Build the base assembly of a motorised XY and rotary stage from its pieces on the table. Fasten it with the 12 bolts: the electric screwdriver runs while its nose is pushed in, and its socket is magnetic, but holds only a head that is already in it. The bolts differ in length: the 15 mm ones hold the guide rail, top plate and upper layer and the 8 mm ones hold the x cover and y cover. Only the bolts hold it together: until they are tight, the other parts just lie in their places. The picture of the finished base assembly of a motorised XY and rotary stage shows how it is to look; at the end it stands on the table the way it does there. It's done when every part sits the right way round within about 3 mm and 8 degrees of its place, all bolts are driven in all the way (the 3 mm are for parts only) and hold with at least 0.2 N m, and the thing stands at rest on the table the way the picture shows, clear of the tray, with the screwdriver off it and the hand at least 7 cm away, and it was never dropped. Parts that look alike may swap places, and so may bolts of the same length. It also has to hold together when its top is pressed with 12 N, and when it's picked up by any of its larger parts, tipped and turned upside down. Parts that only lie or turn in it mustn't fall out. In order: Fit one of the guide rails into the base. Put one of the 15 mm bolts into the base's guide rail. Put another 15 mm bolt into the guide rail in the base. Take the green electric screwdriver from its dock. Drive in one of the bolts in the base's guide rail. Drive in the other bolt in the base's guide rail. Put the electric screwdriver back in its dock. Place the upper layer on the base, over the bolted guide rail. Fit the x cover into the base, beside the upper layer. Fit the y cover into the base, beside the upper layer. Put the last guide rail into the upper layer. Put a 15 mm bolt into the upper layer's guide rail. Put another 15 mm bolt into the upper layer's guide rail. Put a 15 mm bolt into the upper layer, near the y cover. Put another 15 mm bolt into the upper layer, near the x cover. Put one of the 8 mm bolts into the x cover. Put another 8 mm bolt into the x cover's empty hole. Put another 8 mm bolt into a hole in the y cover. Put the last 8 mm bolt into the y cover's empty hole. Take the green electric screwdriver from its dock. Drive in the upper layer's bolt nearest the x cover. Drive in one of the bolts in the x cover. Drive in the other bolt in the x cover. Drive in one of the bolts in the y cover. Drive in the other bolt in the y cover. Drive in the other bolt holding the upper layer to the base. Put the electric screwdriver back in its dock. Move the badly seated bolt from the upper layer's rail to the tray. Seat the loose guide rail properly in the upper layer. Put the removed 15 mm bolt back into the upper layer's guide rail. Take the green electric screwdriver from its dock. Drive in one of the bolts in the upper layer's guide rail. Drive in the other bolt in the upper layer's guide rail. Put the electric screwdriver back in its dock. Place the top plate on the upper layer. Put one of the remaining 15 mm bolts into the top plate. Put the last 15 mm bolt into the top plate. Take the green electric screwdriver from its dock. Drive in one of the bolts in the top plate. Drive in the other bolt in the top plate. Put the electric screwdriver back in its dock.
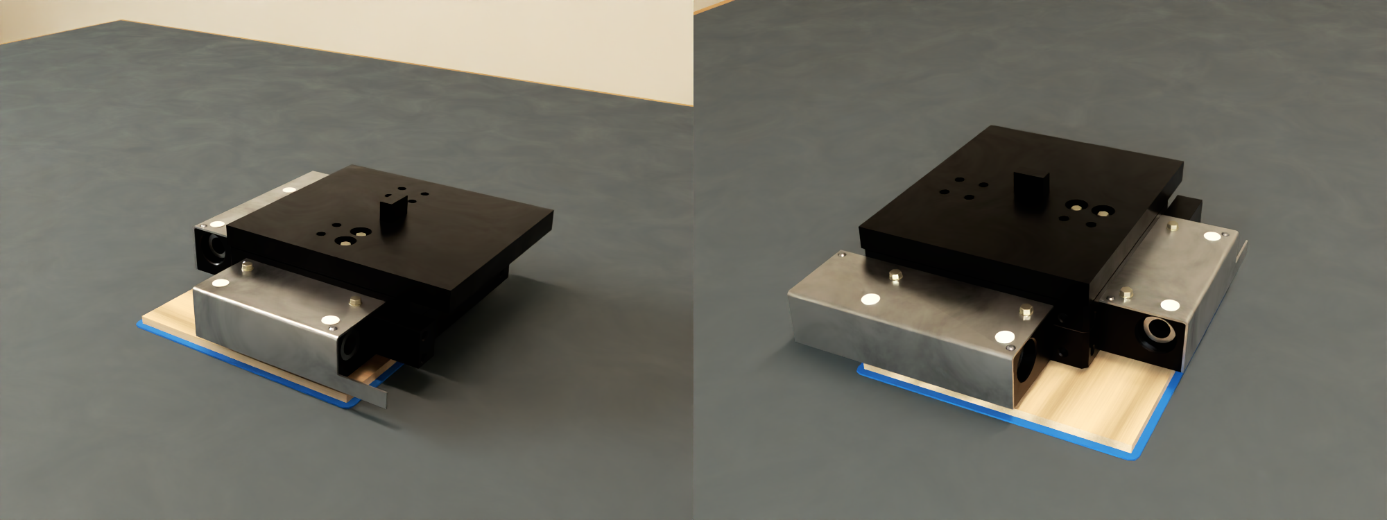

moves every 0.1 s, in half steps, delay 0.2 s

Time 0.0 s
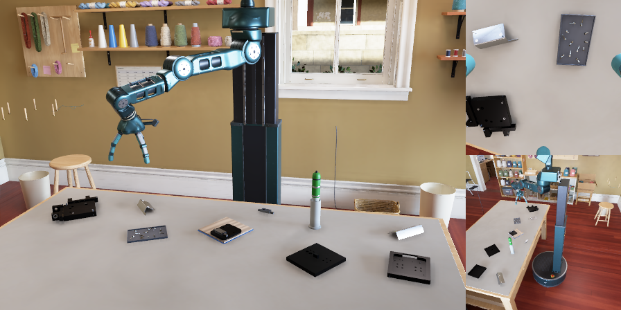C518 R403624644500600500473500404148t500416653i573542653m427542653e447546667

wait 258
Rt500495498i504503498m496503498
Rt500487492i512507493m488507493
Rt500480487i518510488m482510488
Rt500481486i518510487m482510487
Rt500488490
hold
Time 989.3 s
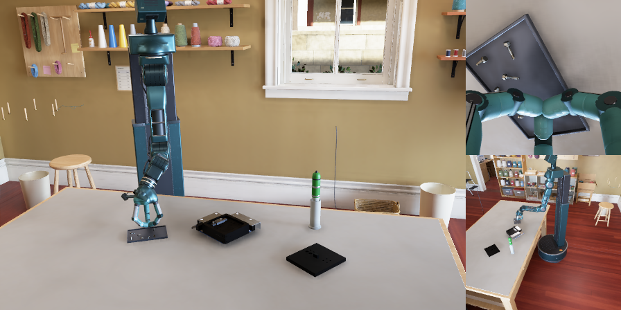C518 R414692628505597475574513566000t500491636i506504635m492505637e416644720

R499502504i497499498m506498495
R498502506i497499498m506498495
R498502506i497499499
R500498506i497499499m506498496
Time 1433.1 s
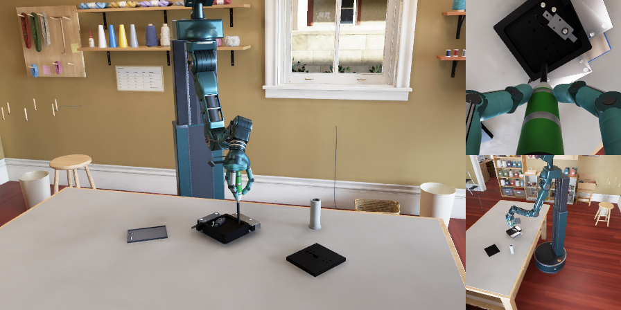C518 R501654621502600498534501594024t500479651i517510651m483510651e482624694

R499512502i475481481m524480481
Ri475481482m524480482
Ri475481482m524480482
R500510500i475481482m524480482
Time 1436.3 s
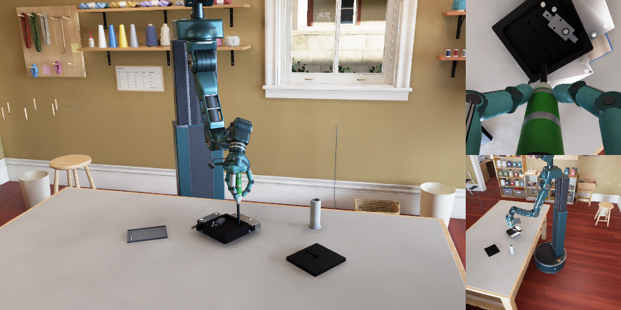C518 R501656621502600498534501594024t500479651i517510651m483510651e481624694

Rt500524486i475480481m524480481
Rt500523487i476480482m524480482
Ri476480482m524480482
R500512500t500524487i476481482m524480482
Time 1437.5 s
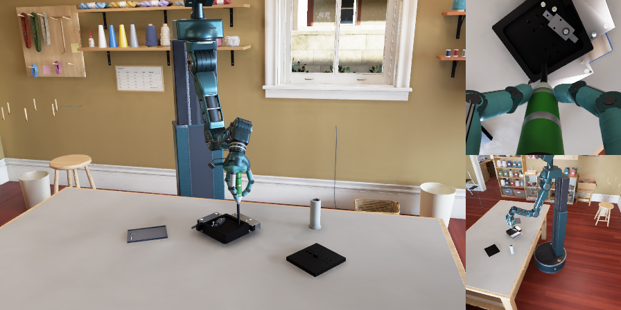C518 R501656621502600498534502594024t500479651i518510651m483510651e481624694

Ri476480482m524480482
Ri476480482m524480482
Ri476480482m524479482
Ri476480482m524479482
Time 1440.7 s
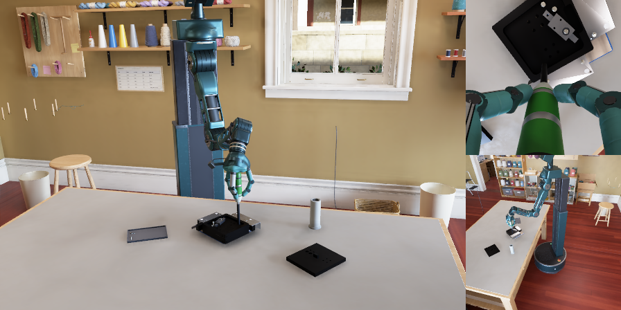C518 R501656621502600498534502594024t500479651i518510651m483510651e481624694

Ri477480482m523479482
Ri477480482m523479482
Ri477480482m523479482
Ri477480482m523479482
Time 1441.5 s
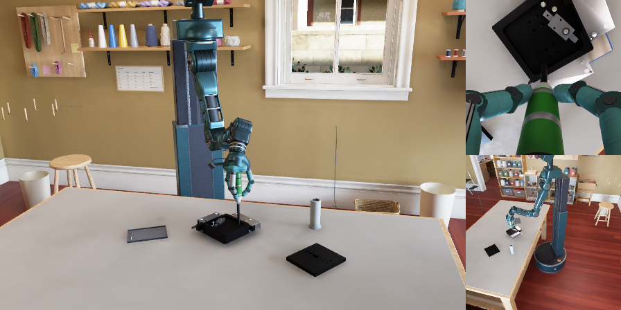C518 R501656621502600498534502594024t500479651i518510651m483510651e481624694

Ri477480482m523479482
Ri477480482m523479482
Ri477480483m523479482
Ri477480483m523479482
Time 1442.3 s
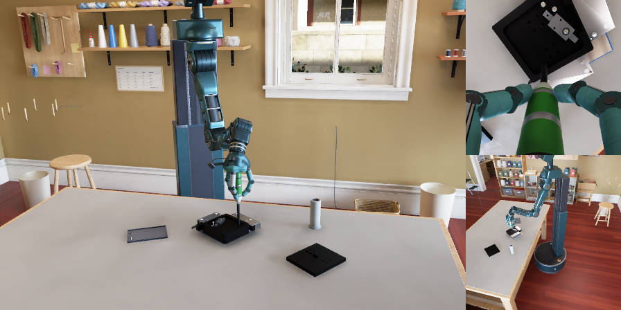C518 R501656621502600498534502594024t500479651i518510651m483510651e481624694

Ri477480483m523479482
Ri477480483m523479482
Ri477480483m523479482
Ri477480483m523479482
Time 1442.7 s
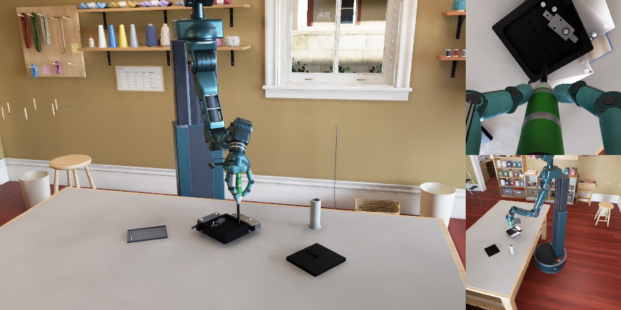C518 R501656621502600498534502594024t500479651i518510651m483510651e481624694

Ri477480483m523479482
Ri477480483m523479482
Ri477480483m523479482
Ri477480483m523479482
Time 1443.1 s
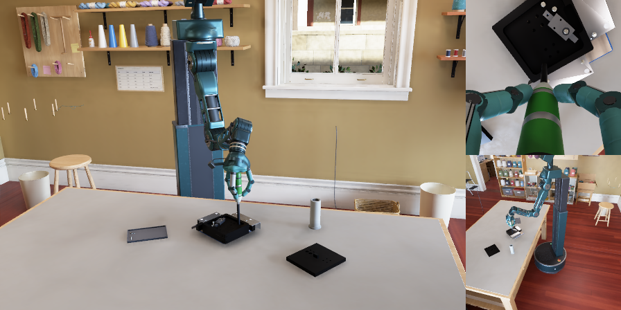C518 R501656621502600498534502594024t500479651i518510651m483510651e481624694

Ri477480483m523479482
Ri477480483m523479482
Ri477480483m523479482
Ri477480483m523479482
Ri477480483m523479482
Ri477480483m523479482
Ri477480483m523479482
Ri477480483m523479482
Ri477480483m523479482
Ri477480483m523479482
Ri477480483m523479482
Ri477480483m523479482
Ri478480483m523479482
Ri478480483m523479482
R499504502i478480483m523479482
R500486500i478480483m523479482
R508470503i478480483m523479482
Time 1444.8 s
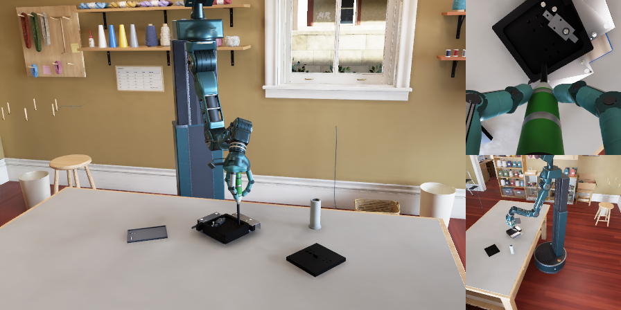C518 R501656621502600498534502594024t500479651i518510651m483510651e481624694

R523460508i478480483m523479482
R533462515499500502500i478480483m523479482
R532486517i478480483m523479482
R523506514i478480483m523479482
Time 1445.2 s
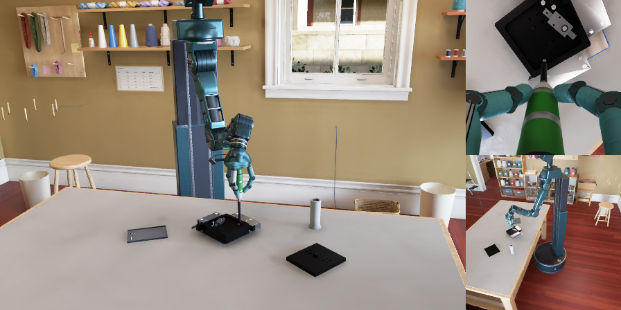C518 R503651622501600498534501594024t500479651i518510651m483510651e483623693

R513510506i478480483m523478482
Ri478480483m523478482
Ri478480483m523478482
Ri478480483m523478482
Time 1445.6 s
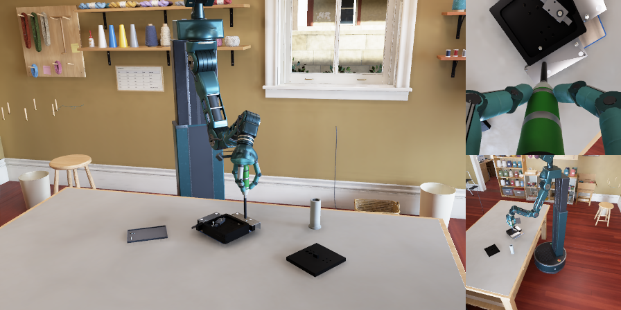C518 R508651624500600498534502594024t500479651i518510651m483510651e485623694

Ri478480483m523478482
Ri478480483m523478482
Ri478480483m522478482
Ri478480483m522478482
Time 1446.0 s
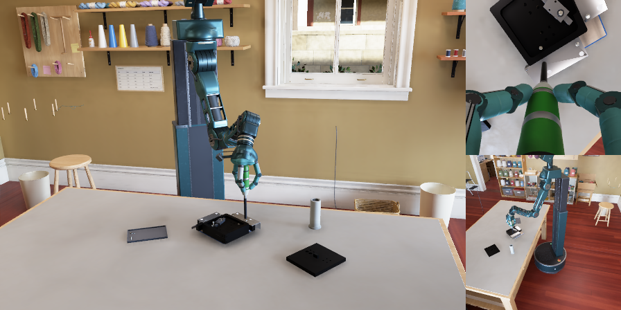C518 R508651624501600498534502594024t500479651i518510651m483510651e485623693

Ri478480483m522478482
Ri478480483m522478482
R499500502i478480483m522478482
R499502502i478480483m522478482
Ri478480483m522478482
Ri478480483m522478482
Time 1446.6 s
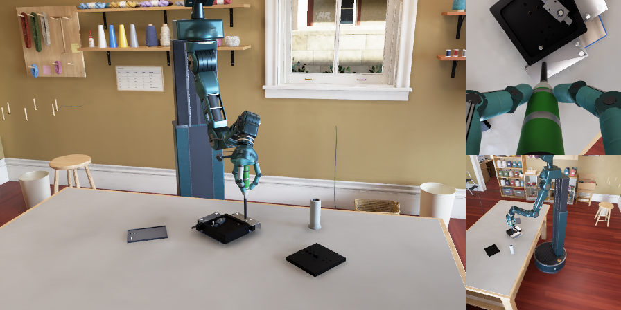C518 R508651624501600498534502594024t500479651i518510651m483510651e485623693

Ri478480483m522478482
Ri478480483m522478482
R500498500i478480483m522478482
Ri478480483m522478482
Ri478480483m522478482
R502498501i478480483m522478482
Ri478480483m522478482
Ri478480483m522478482
R500498500i478480483m522478482
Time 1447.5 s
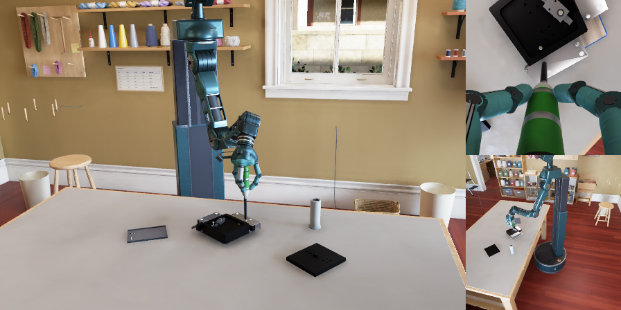C518 R508651624501600498534502594024t500479651i518510651m483510651e485623694

Ri478480483m522478482
Ri478480483m522478482
Ri478480483m522478482
Ri478480483m522478482
R500504500i478480483m522478482
R500508500i478480483m522478482
R500512500i478480483m522478481
R499510502i478480483m522478481
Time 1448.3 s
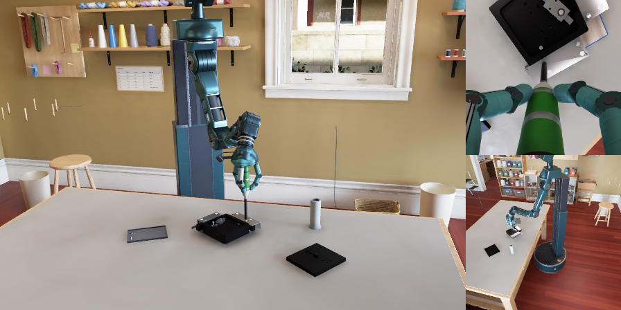C518 R508652624501600498534502594024t500479651i518510651m483510651e485623694

R499510502i479480483m522478482
R497510501502500501500i479480483m522478482
Ri479480483m522478482
R499508502i479480483m522478482
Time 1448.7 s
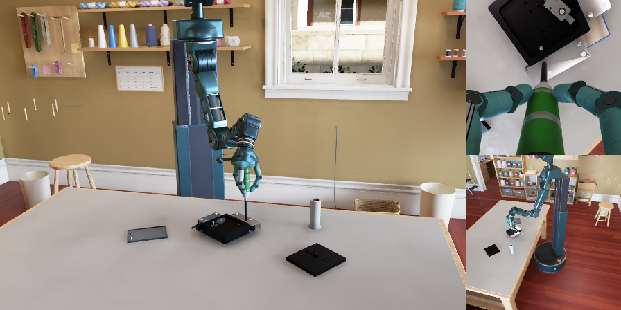C518 R508653624501600498534502594024t500479651i518510651m482510651e485623694

R499510502i479480483m522478482
R499512502i479480483m522478482
R500510500i479480483m522478482
R502510501i479480484m522478482
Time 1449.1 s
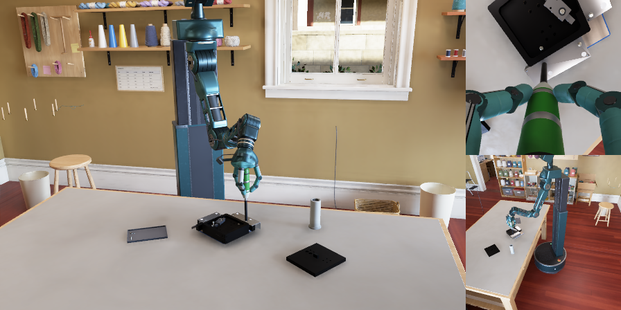C518 R508653624501600498534502594024t500479651i518510651m482510651e485623694

Ri479480484m522478482
R502510501i479480484m522478482
R502510501i479480484m522478482
R500512500i479480484m522478482
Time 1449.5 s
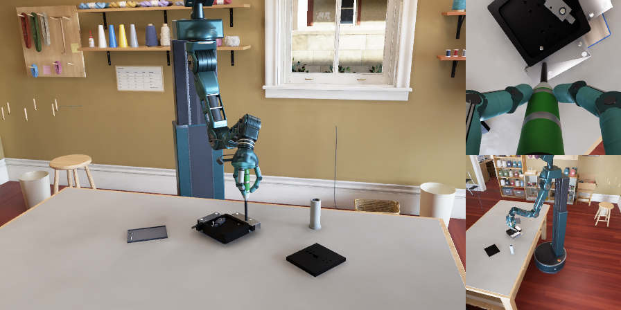C518 R508654624501600498534502594024t500479651i518510651m483510651e485623694

Ri479480484m522478482
Ri479480483m522478482
Ri479480483m522478482
R499512502i479480483m522478482
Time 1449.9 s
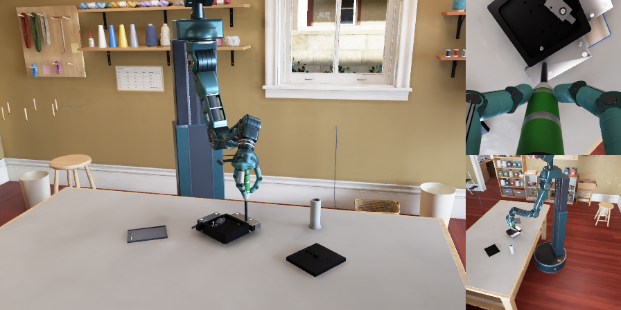C518 R508654624501600498534502594024t500479651i518510651m483510651e485623694

Ri479480483m522478482
R501512503i479480484m522478482
Ri479480484m522478482
Ri479480484m522478482
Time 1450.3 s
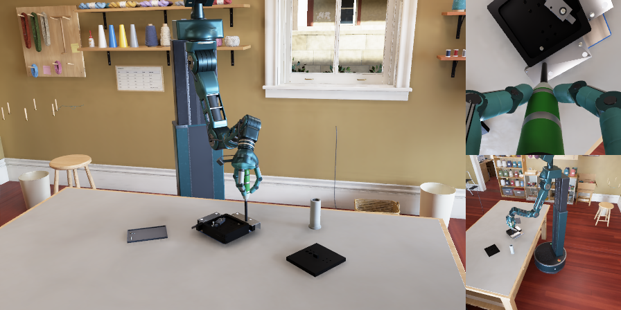C518 R508654624501600498534502594024t500479651i518510651m483510651e485623694

R499512502i479480484m522478482
Ri479480484m522478482
R499512502i479480484m522478482
Ri479480484m522478482
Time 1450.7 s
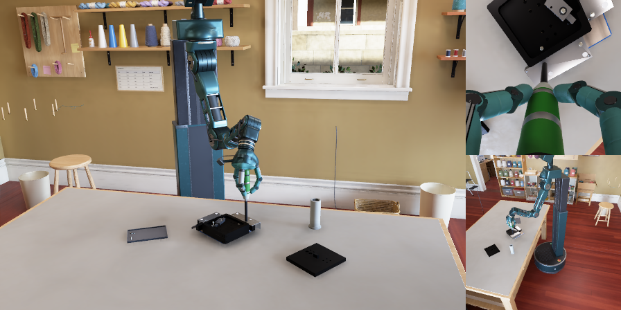C518 R509655624501600498534502594024t500479651i518510651m483510651e485623694

Ri479480484m522478482
R500514500i479480484m522478482
Rt500526485i478479483m522478482
R499512502t500525486i478479484m522478483
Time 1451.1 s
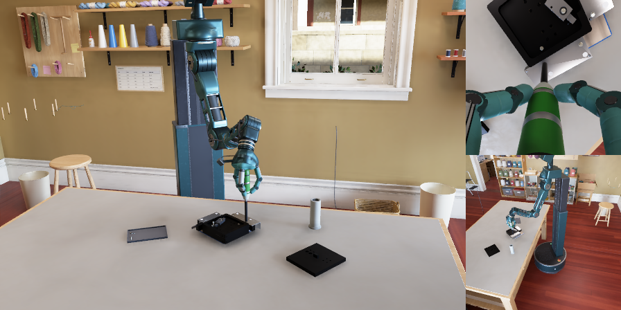C518 R509655624501600498534502594024t500479651i518510651m483510651e485623694

Rt500524487i479479484m522478483
Ri479479483m522478482
R499514502i478479484m522478483
Ri479479484m522478483
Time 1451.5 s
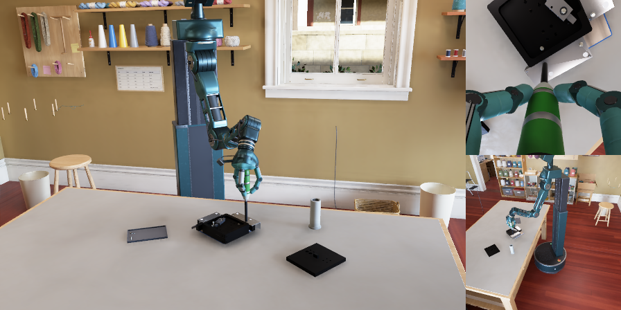C518 R509655624501600498534502594024t500479651i518510651m483510651e485623694

Ri479479484m522478483
Ri479479484m522478483
Ri479479484m522478483
Ri479479484m522478483
Ri479479484m522478483
Ri479479484m522478483
Ri479479484m522478483
Ri479479484m522478483
Ri479479484m522478483
Ri479479484m522478483
Ri479479484m522478483
Ri479479484m522478483
Ri479479484m522478483
Ri479479484m522478483
Ri479479484m522478483
Ri479479484m522478483
Ri479479484m522478483
Ri479479484m522478483
Ri479479484m522478483
Ri479479484m522478483
Ri479479484m522478483
Ri479479484m522478483
Ri479479484m522478483
Ri479479484m522478483
Ri479479484m521478483
Ri479479484m521478483
Ri479479484m521478483
Ri479479484m521478483
Ri479479484m521478483
Ri479479484m521478483
Ri479479484m521478483
Ri479479484m521478483
Ri479479484m521478483
Ri479479484m521478483
Ri479479484m521478483
Ri479479484m521478483
Ri479479484m521478483
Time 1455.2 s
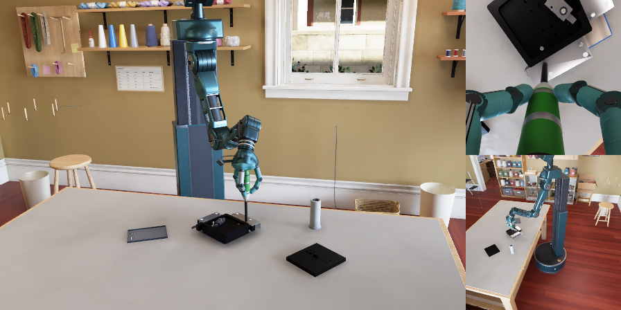C518 R508655624501600498534502594024t500479651i518510651m483510651e485623694

Ri479479484m521478483
Ri479479484m521478483
Ri479479484m521478483
Ri479479484m521478483
Ri479479484m521478483
Ri479479484m521478483
Ri479479484m521478483
Ri479479484m521478483
Ri479479484m521478483
Ri479479484m521478483
Ri479479484m521478483
Ri479479484m521478483
Ri479479484m521478483
Ri479479484m521478483
R499498502i479479484m521478483
R499482502i479479484m521478483
R496470505i479479484m521478483
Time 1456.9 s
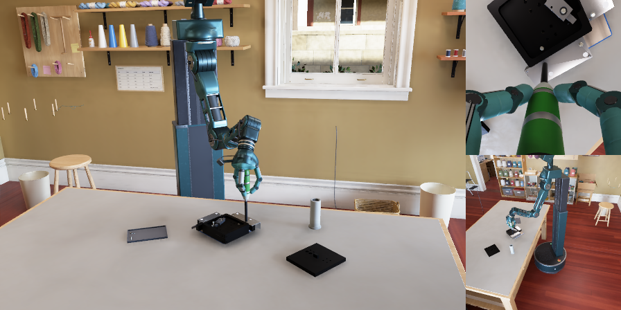C518 R508655624501600498534502594024t500479651i518510651m483510651e485623694

R489464513i479479484m521478483
R471470535t500525486i479479484m521478483
R455484552i479479484m521478483
R449494557i479479484m521478483
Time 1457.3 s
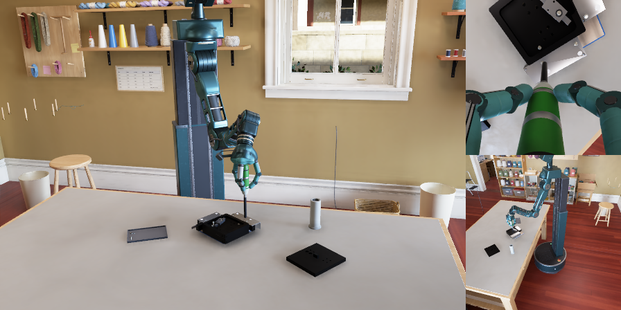C518 R507649625501600498534501594024t500479651i518510651m483510651e485623694

R453500552i479479484m521478483
R467510535i479479484m521478483
R483518520i479479484m521478483
R493514508i479479484m521478483
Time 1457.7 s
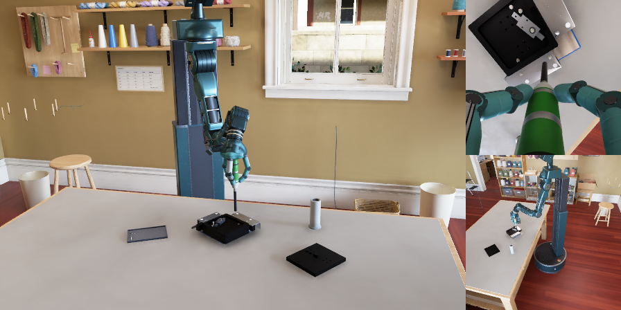C518 R497648636501600498534501594024t500479651i518510651m483510651e479627702

Ri479479484m521478483
Ri479479484m521478483
R500500500i479479484m521478483
Ri479479484m521478483
Ri479479484m521478483
Ri479479484m521478483
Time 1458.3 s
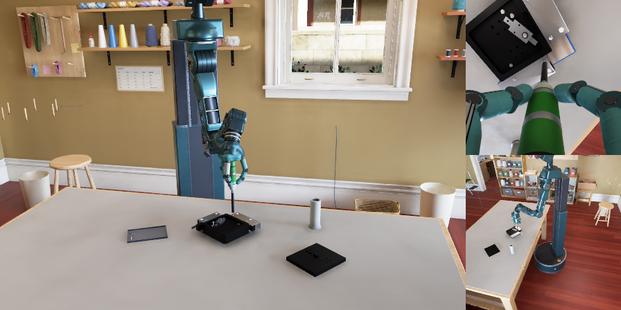C518 R496651638501600499534501594024t500479651i518510651m483510651e477628705

Ri479479484m521478483
Ri479479484m521478483
Ri479479484m521478483
Ri479479484m521478483
Ri479479484m521478483
Ri479479484m521478483
Ri479479484m521478483
Ri479479484m521478483
Ri479479484m521478483
Ri479479484m521478483
Ri479479484m521478483
R501498498i479479484m521478483
Ri479479484m521478483
R501498496i479479484m521478483
Ri479479484m521478483
Ri479479484m521478483
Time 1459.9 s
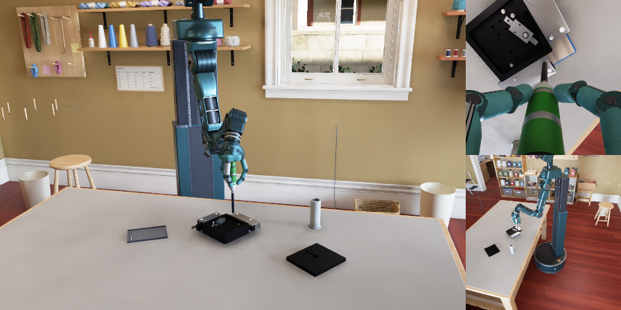C518 R496651638501600499534501594024t500479651i518510651m483510651e477628705

Ri479479484m521478483
Ri479479484m521478483
Ri479478484m521478483
R499498502i479478484m521478483
R497498503i479478484m521478483
Ri479478484m521478483
Ri479478484m521478483
Ri479478484m521478483
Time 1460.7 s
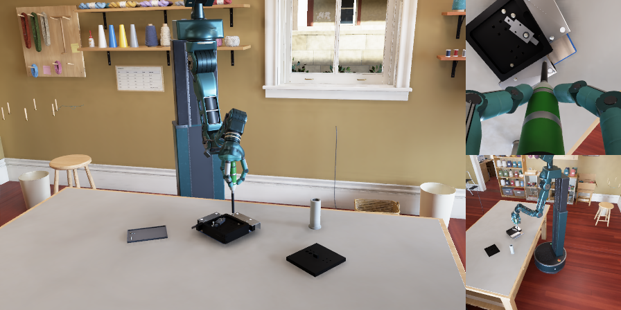C518 R496651638501600499534501594024t500479651i518510651m483510651e477628705

Ri479478484m521478483
Ri479478484m521478483
Ri479478484m521478483
R500500500i479478484m521478483
R500504500i479478484m521478483
R500508500i479478484m521478483
R500512500i479478484m521478483
R500510500i479478484m521478483
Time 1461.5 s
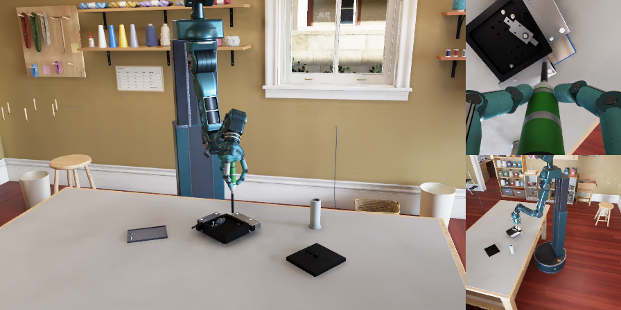C518 R496651638501600499534501594024t500479651i518510651m483510651e477628705

R499510502i479478484m521478483
R500510500i479478484m521478483
Ri479478484m521478483
R499510502t500524487i479478484m521478483
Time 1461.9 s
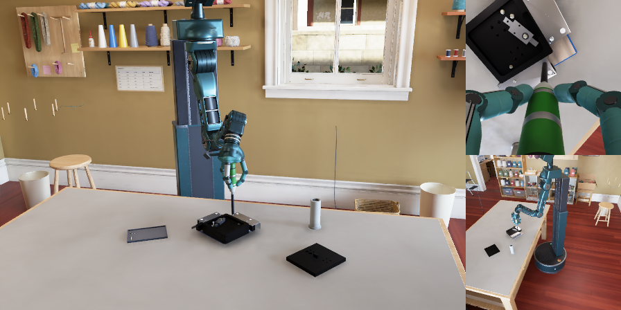C518 R496653638501600498534501594024t500479651i518510651m482510651e477629706

Rt500525486i479478484m521478483
R499510502t500524487i479478484m521478483
R500510500i479478484m521478483
R501510498i479478484m521478483
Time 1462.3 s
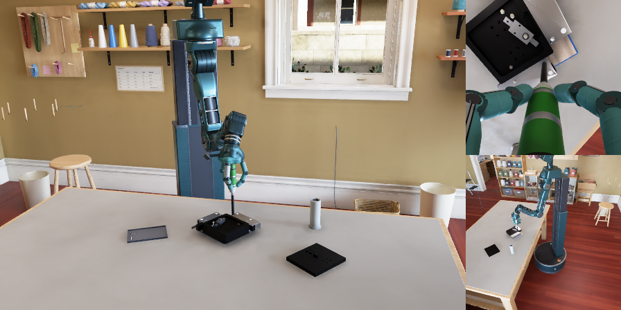C518 R496653637501600498534502594024t500479651i518510651m482510651e477629706

Rt500525486i479478484m521478483
R501510498i479478484m521478483
Ri479478484m521478483
R500510500i479478484m521478483
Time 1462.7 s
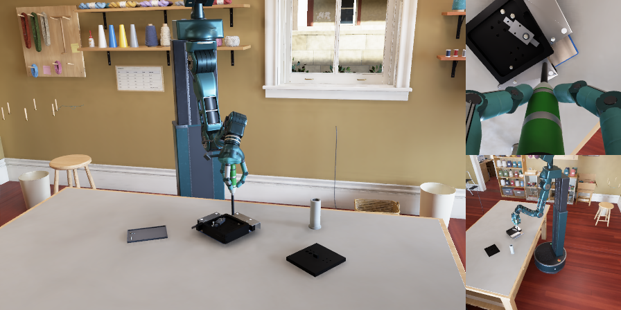C518 R496654637501600498534502594024t500479651i518510651m483510651e477629706

Ri479478484m521478483
Ri479478484m521478483
R500510500i479478484m521478483
Ri479478484m521478483
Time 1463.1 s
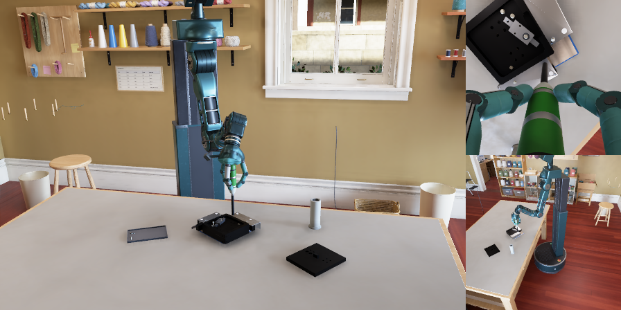C518 R496654637501600498534501594024t500479651i518510651m482510651e477629706

R500510500i479478484m521478483
R500510500i479478484m521478483
R500512500i479478484m521478483
Ri479478484m521478483
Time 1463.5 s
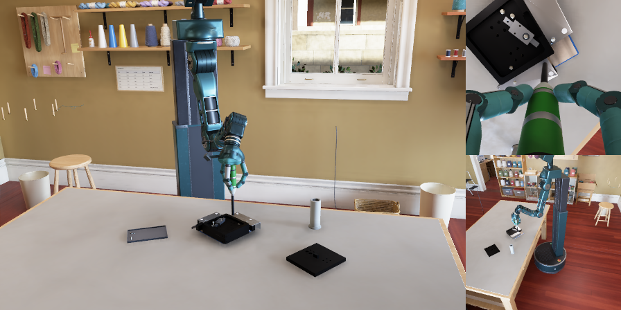C518 R496654637501600498534501594024t500479651i518510651m482510651e477629706

Ri479478484m521478483
Ri479478484m521478483
Ri479478484m521478483
R499512502i479478484m521478483
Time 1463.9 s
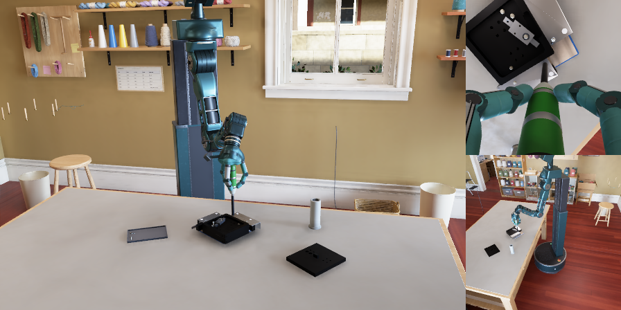C518 R496654637501600498534501594024t500479651i518510651m482510651e477629706

Ri479478484m521478483
Ri479478484m521478483
Ri479478484m521478483
Rt500526485i479478483m521478483
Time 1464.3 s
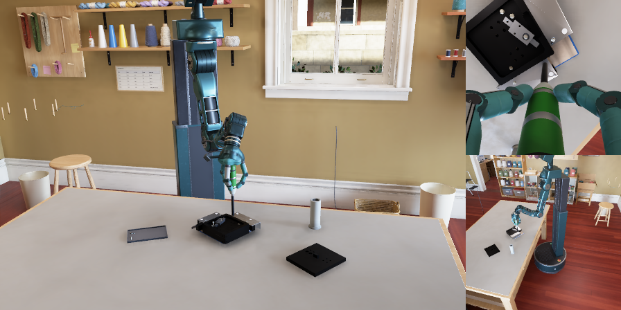C518 R496655637501600498534501594024t500479651i518510651m482510651e477629706

R500512500t500524486i479478483m521478483
Rt500524487i479478484m521478483
Ri479478484m521478483
Ri479478484m521478483
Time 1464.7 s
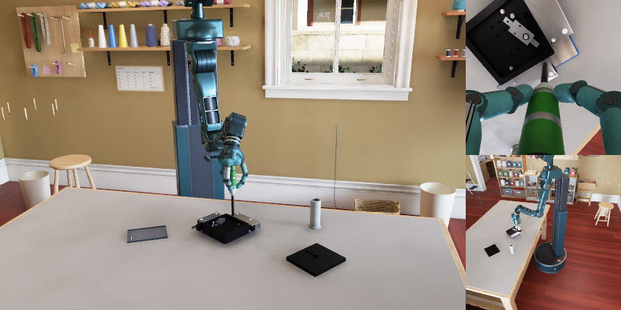C518 R496655637501600498534502594024t500479651i518510651m482510651e476629707

Ri479478484m521478483
R500514500i479478484m521478483
Ri479478484m521478483
Ri479478483m521478483
R500512500i479478484m521478483
Ri479478484m521478483
Ri479478484m521478483
Rt500524486i479478483m521478483
Ri479478483m521478483
Ri479478484m521478483
Rt500524487i479478484m521478483
Ri479478483m521478483
Ri479478483m521478483
Ri479478483m521478483
Ri479478484m521478483
Ri479478484m521478483
Ri479478483m521478483
Ri479478483m521478483
Ri479478483m521478483
Ri479478483m521478483
Ri479478483m521478483
Ri479478483m521478483
Ri479478483m521478483
Ri479478483m521479483
Ri479478483m521479483
Ri479478483m521479483
Ri479478483m521479483
Ri479478483m521479483
Ri479478483m521479483
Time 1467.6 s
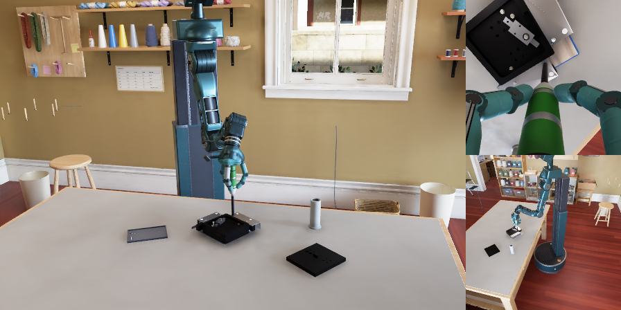C518 R496655637501600498534501594024t500479651i518510651m482510651e477629706

Ri479478483m521479483
Ri479478483m521479483
Ri479478483m521479483
Ri479478483m521479483
Ri479478483m521479483
Ri479478483m521479483
Ri479478483m521479483
Ri478478483m521479483
Ri478478483m521479483
Ri478478483m521479483
Ri478478483m522479483
Ri478478483m522479483
Ri478478483m522479483
Ri478478483m522479483
Ri478478483m522479483
Ri478478483m522479483
Ri478478483m522479483
Ri478478483m522479483
Ri478478483m522479483
Ri478478483m522479483
Ri478478483m522479483
Ri478478483m522479483
Ri478478483m522479483
Ri478478483m522479483
Ri478478483m522479483
Ri478478483m522479483
Ri478478483m522479483
Ri478478483m522479483
Ri478478483m522479483
Ri478478483m522479483
Ri478478483m522479483
Ri478478483m522479483
Ri478478483m522479483
Ri478478483m522479483
Ri478478483m522479483
Ri478478483m522479483
Ri478478483m522479483
Ri478478483m522479483
Ri478478483m522479483
Ri478478483m522479483
Ri478478483m522479483
R500502500i478478483m522479483
R500484500i478478483m522479483
R494468500i478478483m522479483
R483458501i478478483m522479483
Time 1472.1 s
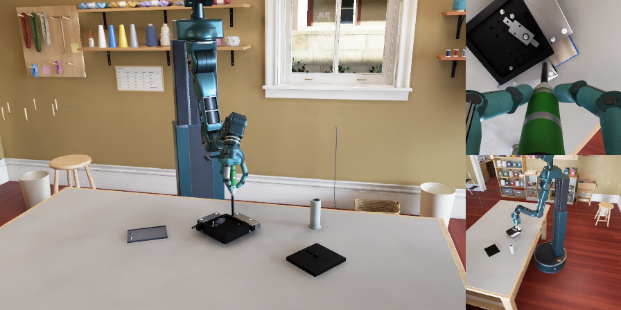C518 R496654637501600498534501594024t500479651i518510651m482510651e477629706

R465454505498500499500t500525486i478478483m522479483
R444460509i478478483m522479483
R442476508i478478483m522479483
R458498505i478478483m522479483
